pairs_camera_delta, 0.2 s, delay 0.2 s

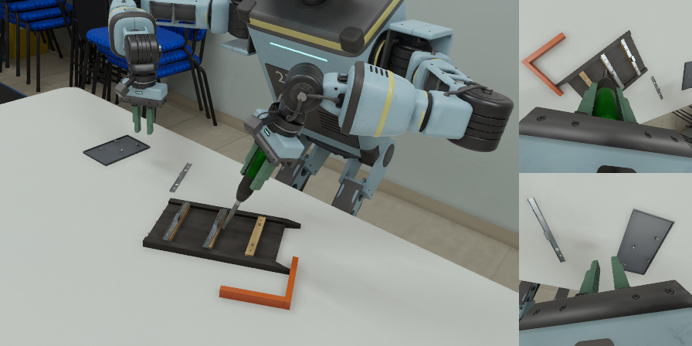R -295 -115 1379, -8 86 50, -98 -16 12, 22. L -14 7 1033, -44 74 51, -46 -67 58, 31. Base. Camera 1461, 8 -86 -50

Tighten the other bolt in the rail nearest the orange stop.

R: position x=+0 y=+0 z=+0 | L: position x=+55 y=-29 z=-14 rotation rx=-1.5 ry=+4.9 rz=-8.7 grip=-31
